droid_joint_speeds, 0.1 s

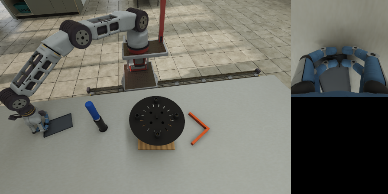R joints 46 74 41 -8 60 128, 829 -591 4, -3 -14 -99, -98 -18 5, 10, tips 18 -13 130, 18 13 131, -18 13 131, -18 -13 131. Torso joints 380. Base. Camera 1235 -47 672, -62 6 -78, 13 99 -3

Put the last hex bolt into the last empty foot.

[0.00, 0.00, 0.00, 0.00, 0.00, 0.00, 0.92, 0.000, 0.000, 0.000, 0.000, -0.012, -0.001, 0.000, -0.027, -0.018, 0.000, 0.000, 0.000, 0.000, 0.000, 0.000, 0.00]
